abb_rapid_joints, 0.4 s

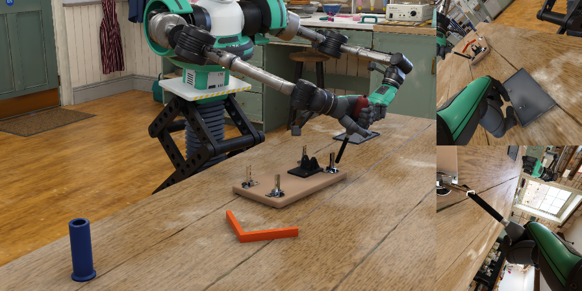R joints 97 23 -114 53 6 31 10, 740 -39 152, 84 32 -43, -37 93 -4, 0, tips 35 63 103, 20 37 70, 5 35 70, -9 31 66, -21 29 65. L joints 45 61 -40 82 104 -83 -79, 467 325 46, -6 1 -100, -3 100 1, 3, tips 18 -34 105, 18 -60 107, 7 -43 74, -10 -40 65, -21 -39 59. Torso joints 224. Base. Camera 1612 -1289 594, -73 60 -31, 64 77 -1
T_ROB_R: MoveAbsJ [97.1,23.3,-114.1,53.0,6.2,31.4,9.8], vmax, fine, tool0;
T_ROB_R: g_MoveTo 0.0;
T_ROB_R: Set_thumb [35.4,63.2,102.7];
T_ROB_R: Set_index [19.8,36.6,69.6];
T_ROB_R: Set_middle [5.2,35.2,69.6];
T_ROB_R: Set_ring [-8.8,30.7,66.2];
T_ROB_R: Set_little [-21.3,29.0,64.5];
T_ROB_L: MoveAbsJ [45.3,60.7,-40.0,82.4,103.8,-83.5,-78.8], vmax, fine, tool0;
T_ROB_L: g_MoveTo 2.9;
T_ROB_L: Set_thumb [17.5,-33.8,105.3];
T_ROB_L: Set_index [18.2,-60.2,107.0];
T_ROB_L: Set_middle [6.7,-43.2,74.0];
T_ROB_L: Set_ring [-9.8,-40.4,65.4];
T_ROB_L: Set_little [-21.0,-39.2,58.9];
Set_torso [224.2];
Set_base [0.0,0.0,0.0];

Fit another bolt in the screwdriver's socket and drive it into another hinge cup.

T_ROB_R: MoveAbsJ [97.4,23.3,-114.5,53.1,6.1,31.4,10.3], vmax, fine, tool0;
T_ROB_R: Set_thumb [34.6,65.0,101.7];
T_ROB_R: Set_index [20.9,44.5,56.6];
T_ROB_R: Set_middle [4.8,43.2,56.6];
T_ROB_R: Set_ring [-10.5,40.6,51.1];
T_ROB_R: Set_little [-21.3,39.0,47.9];
T_ROB_L: MoveAbsJ [43.9,60.7,-40.0,82.1,103.7,-82.3,-79.9], vmax, fine, tool0;
T_ROB_L: g_MoveTo 4.5;
T_ROB_L: Set_thumb [17.5,-32.9,105.6];
T_ROB_L: Set_index [17.8,-61.1,107.3];
T_ROB_L: Set_middle [6.6,-43.2,74.2];
T_ROB_L: Set_ring [-9.8,-40.5,66.2];
T_ROB_L: Set_little [-21.0,-39.2,59.8];
Set_base [0.0,-0.1,0.0];
